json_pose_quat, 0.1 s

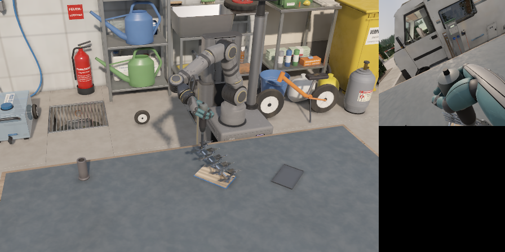R 413 -248 1054, 45 80 -38, 85 -52 -8, 0, tips 12 31 103, 17 44 104, 4 41 104. Base. Camera 1726 -732 1843, -82 24 -52, 28 96 1
{"arm": {"position": [0.413, -0.248, 1.054], "rotation": [0.302, -0.736, -0.386, -0.467], "gripper": 0.000, "thumb": [0.012, 0.031, 0.103], "index": [0.017, 0.044, 0.104], "middle": [0.004, 0.041, 0.104]}, "base": [0.000, 0.000, 0.000]}

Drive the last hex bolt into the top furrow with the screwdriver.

{"arm": {"position": [0.412, -0.248, 1.051], "rotation": [0.301, -0.737, -0.386, -0.465], "thumb": [0.013, 0.034, 0.103], "index": [0.017, 0.041, 0.103]}}
